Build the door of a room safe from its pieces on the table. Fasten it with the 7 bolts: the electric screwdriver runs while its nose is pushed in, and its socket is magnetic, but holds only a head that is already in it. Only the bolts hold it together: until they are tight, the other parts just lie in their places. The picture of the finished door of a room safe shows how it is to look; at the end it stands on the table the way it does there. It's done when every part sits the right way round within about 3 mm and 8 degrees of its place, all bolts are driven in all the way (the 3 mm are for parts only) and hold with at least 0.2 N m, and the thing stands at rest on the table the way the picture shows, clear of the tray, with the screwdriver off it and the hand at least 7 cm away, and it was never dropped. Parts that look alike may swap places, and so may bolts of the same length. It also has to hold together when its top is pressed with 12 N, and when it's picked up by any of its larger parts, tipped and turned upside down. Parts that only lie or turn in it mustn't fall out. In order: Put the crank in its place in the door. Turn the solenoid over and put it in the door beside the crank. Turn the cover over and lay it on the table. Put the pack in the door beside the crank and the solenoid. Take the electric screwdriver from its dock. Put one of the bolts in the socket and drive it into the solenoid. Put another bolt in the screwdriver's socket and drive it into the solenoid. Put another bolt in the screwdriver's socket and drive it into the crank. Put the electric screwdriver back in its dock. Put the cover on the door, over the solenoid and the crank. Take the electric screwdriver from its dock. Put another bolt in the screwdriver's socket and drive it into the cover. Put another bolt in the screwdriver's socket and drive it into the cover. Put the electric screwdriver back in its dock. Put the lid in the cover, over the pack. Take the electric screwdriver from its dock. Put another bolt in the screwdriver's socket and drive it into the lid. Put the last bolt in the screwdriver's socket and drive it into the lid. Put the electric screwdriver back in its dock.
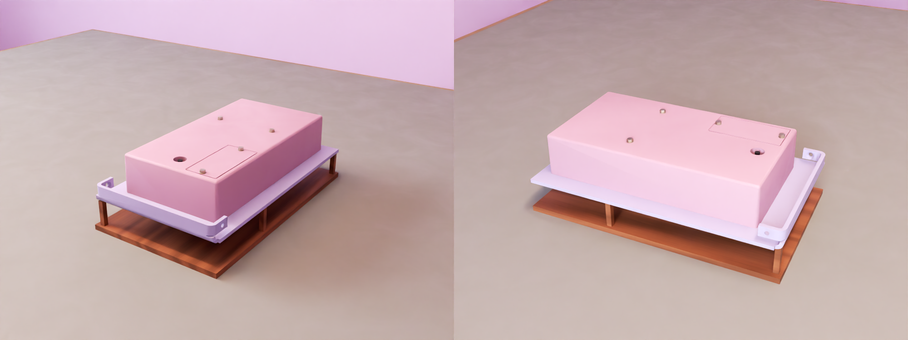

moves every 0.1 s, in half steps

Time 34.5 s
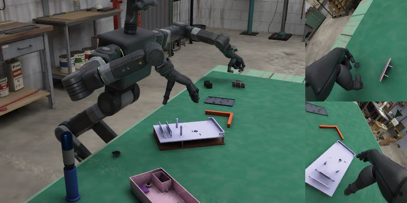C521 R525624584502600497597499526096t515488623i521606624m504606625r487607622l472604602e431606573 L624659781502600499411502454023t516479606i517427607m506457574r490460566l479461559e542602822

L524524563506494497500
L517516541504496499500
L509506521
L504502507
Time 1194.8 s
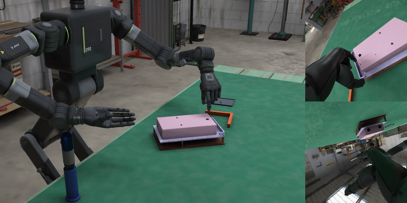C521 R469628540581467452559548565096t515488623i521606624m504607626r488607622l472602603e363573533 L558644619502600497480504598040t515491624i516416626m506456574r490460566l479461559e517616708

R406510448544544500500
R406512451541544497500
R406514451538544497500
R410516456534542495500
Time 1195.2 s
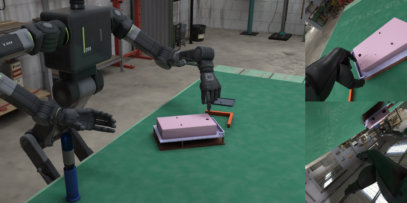C521 R450631529562484423578529556096t515488623i521606624m504607626r488607622l472602603e353569538 L558644619502600497480504598040t515491624i516416626m506456574r490460566l479461559e517616708

R412518457530540494500
R412520454528540492500
R416520450524538493500
R432520455520532495500
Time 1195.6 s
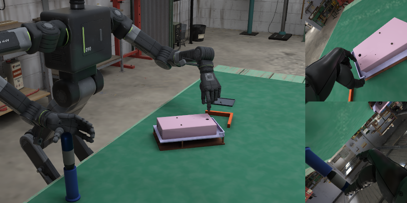C521 R432636520538499408591516538096t515488623i521606624m504607626r488607622l472602603e347565542 L558644619502600497480504598040t515491624i516416626m506456574r490460566l479461559e517616708

R454520461513524496500
R479514470509514497500
R499506476
R506500486
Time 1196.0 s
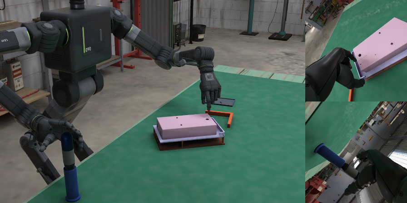C521 R425639513528505404595511528096t515488623i521606624m504607626r488607622l472602603e346565543 L558644619502600497480504598040t515491624i516416626m506456574r490460566l479461559e517616708

R504498496
hold
hold
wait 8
R504498496
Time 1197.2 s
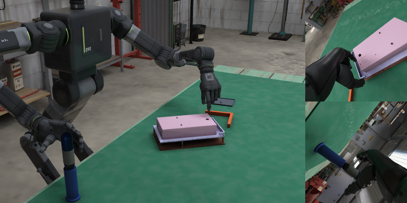C521 R426639512528505404595512528096t515488623i521606624m504607626r488607622l472602603e346565543 L558644619502600497480504598040t515491624i516416626m506456574r490460566l479461559e517616708

R506500486
R512502469
R517502451
R522502442
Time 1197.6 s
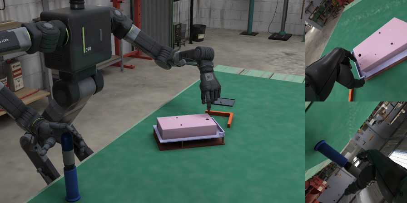C521 R428640506528505404595512528096t515488623i521606624m504607626r488607622l472602603e347566542 L558644619502600497480504598040t515491624i516416626m506456574r490460566l479461559e517616708

R521502441
R522502445
R522502448
R524502452
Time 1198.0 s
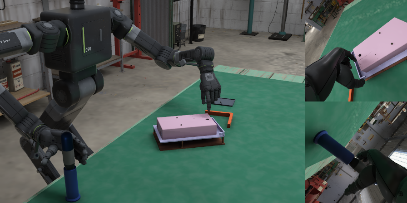C521 R431641496528505404595512528096t515488623i521606624m504607626r488607622l472602603e351567539 L558644619502600497480504598040t515491624i516416626m506456574r490460566l479461559e517616708

R522502454
R518502461
R516500471
R510500482
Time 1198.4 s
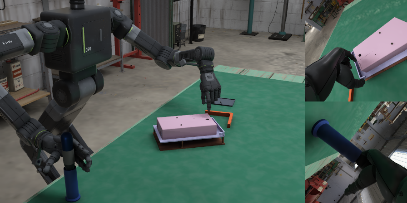C521 R436642487528505404595512528096t515488623i521606624m504607626r488607622l472602603e354569537 L558644619502600497480504598040t515491624i516416626m506456574r490460566l479461559e517616708

hold
hold
hold
hold
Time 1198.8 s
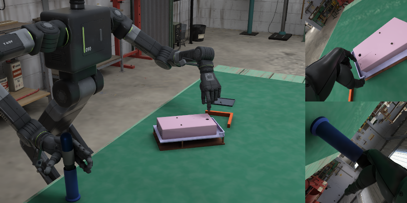C521 R436642486528505404595511528096t515488623i521606624m504607626r488607622l472602603e355570537 L558644619502600497480504598040t515491624i516416626m506456574r490460566l479461559e517616708

hold
hold
Ri501500500r500492501l500501500
Ri502500500m501500500r500462496l501481506
Ri502500500m502500500r502437471l505450497
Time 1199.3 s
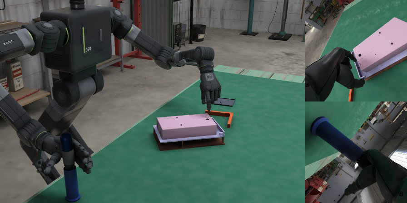C521 R436642486528505404595512528096t515488623i522605625m505607626r487582621l473592607e355570537 L558644619502600497480504598040t515491624i516416626m506456574r490460566l479461559e517616708

Ri502501500r502446450l507438471
Rr502472451l505458452
Rr501495472l502485463
Rr500500487l500501478
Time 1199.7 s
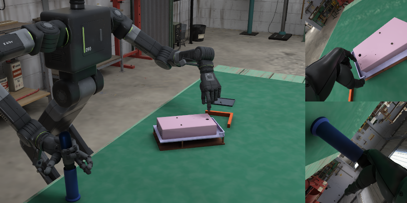C521 R437642486528505404595511528096t515488623i524606624m506607626r490538577l478537575e355570537 L558644619502600497480504598040t515491624i516416626m506456574r490460566l479461559e517616708

Rr500503490l500504481
Rr500504489l500506480
R500494500t500504501i500492501m500495499r500503489l501504484
R500488500t500510501i500487501m500489499r500503490l501503486
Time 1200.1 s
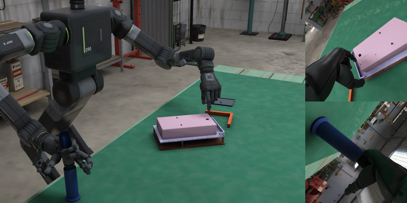C521 R437642486528505404595512528096t515489623i524604625m506606626r490537576l478536573e355570537 L558644619502600497480504598040t515491624i516416626m506456574r490460566l479461559e517616708

R501476501t500511501i500486501m500489500
R503460503t500513500i500488500m500487500
R504442504t500512500i500488500m500487500
R501424504t500512500i500489500m500488500
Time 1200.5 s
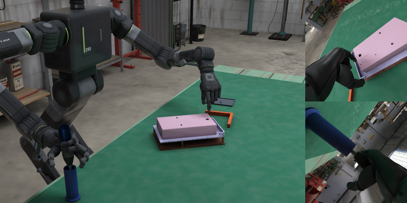C521 R437634485528505404595512528065t515506624i524584625m506587625r490537576l478536573e351567539 L558644619502600497480504598040t515491624i516416626m506456574r490460566l479461559e517616708

R503410503t500513500i500488500m500488500
R501406501t500512500i500488500m500488500
R503408500t500510500i500488500m500488500
R503414500500500500500t500509500i500488500m500488500
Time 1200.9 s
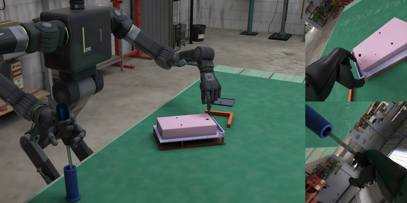C521 R437619485528505404595512528040t515518624i524572626m506574625r490537576l478536573e342563546 L558644619502600497480504598040t515491624i516416626m506456574r490460566l479461559e517616708

R501430501t500509500i500494500m500489500
R501448501t500510500i500495500m500495500
R500468503t500504500i500500499m500496500
Rt500504500
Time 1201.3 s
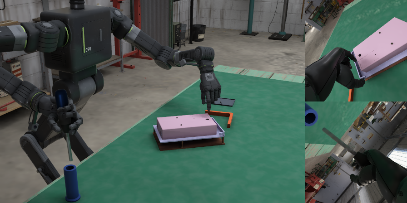C521 R437608485528504404595512528021t515528624i524565625m506565625r490537576l478536573e339560549 L558644619502600497480504598040t515491624i516416626m506456574r490460566l479461559e517616708

Rt501504499i500496499m500497499
Rt502513496i499492498m500494497
R501496501t502523491i498486496m500489495
Ri498489497
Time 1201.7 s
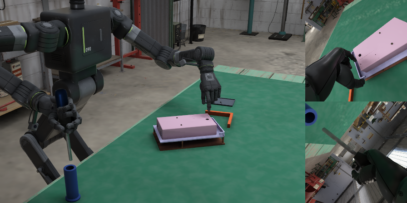C521 R437608485528504404595512528000t516544619i523556623m506556622r490537576l478536573e339560549 L558644619502600497480504598040t515491624i516416626m506456574r490460566l479461559e517616708

Rt500506498i499495499m500496499
Rt500493503i500500501m500503502
Rt500494503i500499501m500502502
Rt500497502i500498500m500500501
hold
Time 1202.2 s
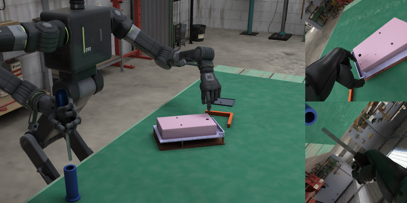C521 R437608485528504404595512528000t516541621i523556624m506555623r490537575l478536573e339560549 L558644619502600497480504598040t515491624i516416626m506456574r490460566l479461559e517616708

Ri500497499
Rt500501500
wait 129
Lt500502500i499498500
Lt500507501i499491501
Lt500515501i500484500
Lt500518499i500483498
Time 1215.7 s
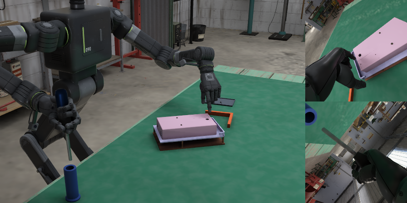C521 R437608485528504404595512528000t516542621i523556624m506555623r490537575l478536573e339560549 L558644619502600497480504598057t515502625i515403626m506456574r490460566l479461559e517616708

Lt500514498i501488498
Li500495498
hold
hold
hold
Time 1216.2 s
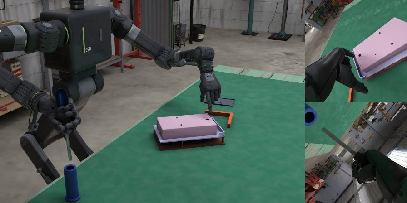C521 R437608485528504404595512528000t516542621i523556624m506555623r490537575l478536573e339560549 L558644619502600497480504598071t515512623i515395623m506456574r490460566l479461559e517616708

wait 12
Lt500494501i500507502
R499488501 L503490509500496503500t500488501i500514502
R497480503 L504480516503492506500t500486500i500517496
R501468501 L511462529507484510500t500488496i500513493
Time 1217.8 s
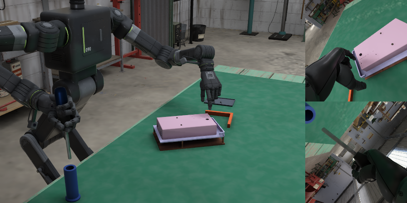C521 R437606485528504404595512528000t516542621i523556624m506555623r490537575l478536573e338559550 L558642621500600498477502597050t515499624i515412623m506456574r490460566l479461559e517615708

R507464499 L515446539511476514500t500489490i500511486
R521472488 L523434558514462520500t501487483i501511486
R536486480 L524432574518452524500i501511490
R550500471 L528436587522442526500t501489491i502510496
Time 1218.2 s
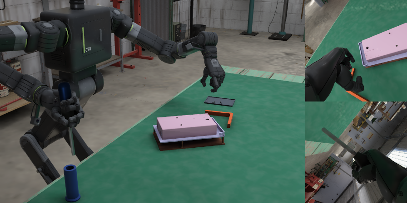C521 R441602483528504404595512528000t516542621i523556624m506555623r490537575l478536573e340559548 L561632631488599505456490589030t517485609i516424608m506456574r490460566l479461559e521610711

R553506471 L529440588522438526500t500489497i501510499
R544506477 L531446590522434523500t501488499i502512500
R530500488 L531454587522432520500t501491500i501510500
R514496497 L526462585521432516500t501494500i501505500e515462527
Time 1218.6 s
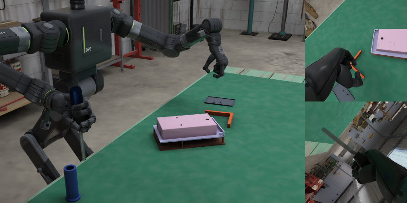C521 R449603478528504404595512528000t516542621i523556624m506555623r490537575l478536573e347562542 L566621648469595509426470560011t517473606i518437608m506456574r490460566l479461559e524602716

L526470588521430513500i500503500e515448544
L525480590522430509500t500496500i500501500e511440558
L524490588520430506500t499503499i500504499e507438562
L522504590518430502500t500500498i501506497m500500497r500500497l500500498e499452559
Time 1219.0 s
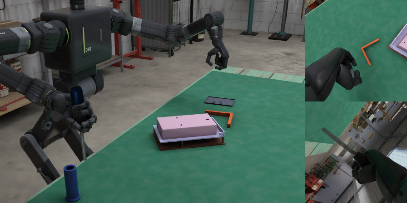C521 R450603478528504404595512528000t516542621i523556624m506555623r490537575l478536573e348562542 L571617668458591503410458509006t517470606i518441608m506456574r490460566l479461559e526592726

L522512590518430499500t500497498i501507497l501500497e493464554
L521524585518430496500m500500497r500500497e489476544
L519536581519428493500m500500497r500500497l501499497
L517544575517430489500t500501502i499494503m500500502r500500502l500500502
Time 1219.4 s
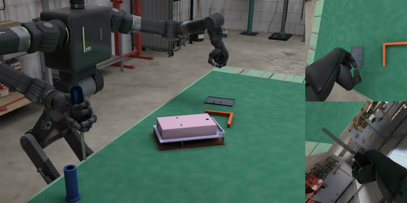C521 R450603478528504404595512528000t516542621i523556624m506555623r490537575l478536573e348562542 L574622684462592495416463461000t517466605i519447605m507456569r490460562l479460556e524587736

L514554570517430486500t500500502i499494503m500501504r500499503
L511562561517432483500m500501504l499500503
L509572553519432482500m500500502r500500502l500500502
L507586545520432478500
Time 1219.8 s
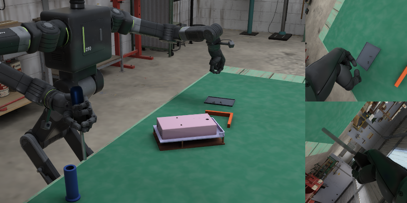C521 R450603478528504404595512528000t516542621i523556624m506555623r490537575l478536573e348562542 L576635695476597492440478423002t517466606i518441608m507457574r490460566l479461559e521591739

L506596536519434476500e492536491
L504602530516440473500
L502598526515448475500
L501584518512462480500
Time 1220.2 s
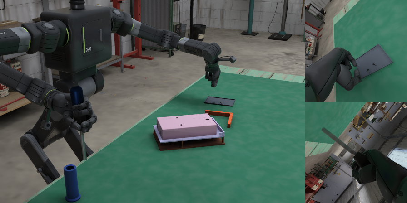C521 R450603478528504404595512528000t516542621i523556624m506555623r490537575l478536573e348562542 L577655700495600497472496404002t517466607i518441608m507457574r490460566l479461560e520599737

L500568508507476487500
L500548503504488493500
L499536501
L500518500500498500500
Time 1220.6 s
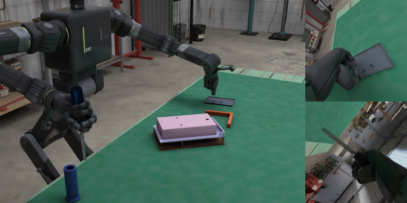C521 R450603478528504404595512528000t516542621i523556624m506555623r490537575l478536573e348562542 L577664701499600500480499402002t517466607i518441608m507457574r490460566l479461560e519604733

hold
hold
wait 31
L499502501t500501500i500498500
L500506500500494500500
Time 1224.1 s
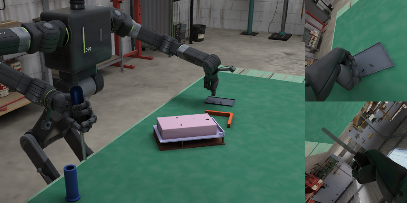C521 R450603478528504404595512528000t516542621i523556624m506555623r490537575l478536573e348562542 L577665700499600499480499402003t517466606i518440608m507457574r490460566l479461560e518605733

L499512499500486500500
L497522497500478500500
L494530497500474500500
L497534500500476500500
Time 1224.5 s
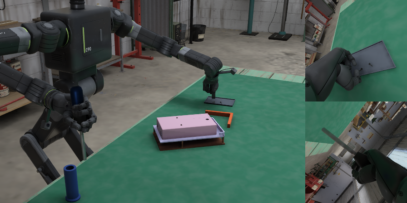C521 R450603478528504404595512528000t516542621i523556624m506555623r490537575l478536573e348562542 L577669700499600499493499400004t517467606i518439608m507457574r490460566l479461560e519607729

L500532500499482499500
L500526500499490499500
L499518501
hold
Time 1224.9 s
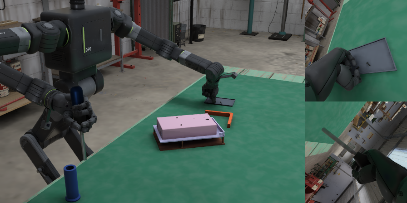C521 R450603478528504404595512528000t516542621i523556624m506555623r490537575l478536573e348562542 L576674699499600499502499400004t517467606i518439608m507457574r490460566l479461560e518610725

hold
hold
Lt500501500
hold
hold
L500502503
hold
L500504503
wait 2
L500502503
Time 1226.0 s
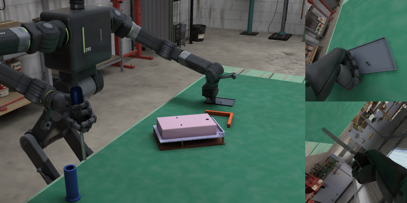C521 R450603478528504404595512528000t516542621i523556624m506555623r490537575l478536573e348562542 L576675699500600498502498400005t517467606i518439608m507457574r490460566l479461560e518610725

Lt500500501
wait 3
Lt501501502e492516491
Li500501500
Lt500496500i500505500
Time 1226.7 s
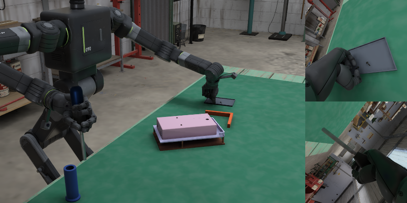C521 R450603478528504404595512528000t516542621i523556624m506555623r490537575l478536573e348562542 L576675699499600498502498400004t518467607i518439608m507457574r490460566l479461560e517612725

Lt500496500
Li501505500
L500502503i501505500
Lt500499500i501505500
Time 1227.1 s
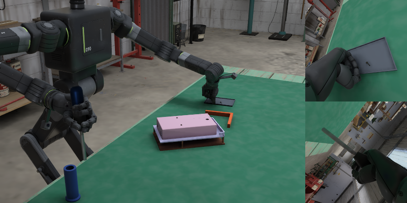C521 R450603478528504404595512528000t516542621i523556624m506555623r490537575l478536573e348562542 L576675699499600499502499400000t518463606i519446608m507457574r490460566l479461560e517612725

Lt500499500i500504499
Lt500498500i500501500
Lt500497500
L500500500t500496500
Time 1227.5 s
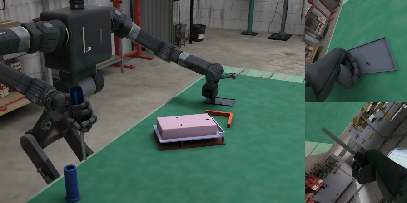C521 R450603478528504404595512528000t516542621i523556624m506555623r490537575l478536573e348562542 L576675699499600499502499400000t518461606i519447608m507457574r490460566l479461560e517612725

L500502500t500501500i500501500
Lt500499498i500504498m500500499r500500499l500500499
Lt500498498m500500497r500500497l500500497
hold
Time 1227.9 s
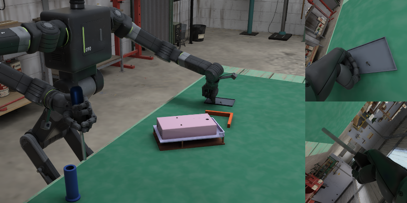C521 R450603478528504404595512528000t516542621i523556624m506555623r490537575l478536573e348562542 L576675699499600499502499400000t518462606i519448608m507457572r490460564l479461558e517612724

Lm500500497r500500497
Lm500500497r500500497l500500498
Lm500500497l500500498
Lm500500497r500499498l500499498
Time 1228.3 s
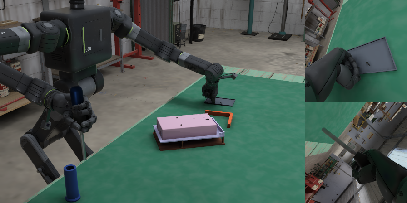C521 R450603478528504404595512528000t516542621i523556624m506555623r490537575l478536573e348562542 L576675699499600499502499400000t518462606i519448608m507457568r490460561l479461555e517612724

Lr500499498l500499498
L501500504500502500500m500499498
L501502507501506501500r500499499
L503502511503512500500
L504502516503516500500
